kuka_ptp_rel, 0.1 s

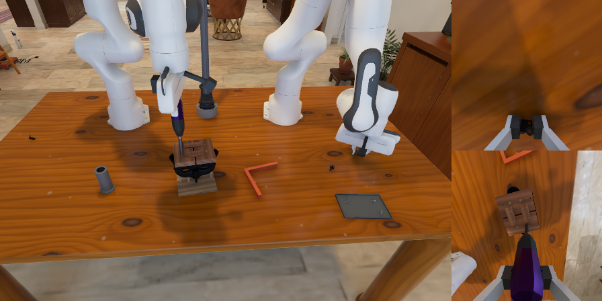R joints -7 -7 39 128 5 57 -55, 487 -80 314, 0 0 -100, 99 -10 0, 32. L joints -9 23 -17 152 55 9 68, 356 589 15, 1 -1 -100, -54 -84 0, 15. Camera 1118 3 669, -78 6 -63, 7 100 1

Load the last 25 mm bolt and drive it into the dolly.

R: GRIP(23.4)
L: GRIP(11.3)
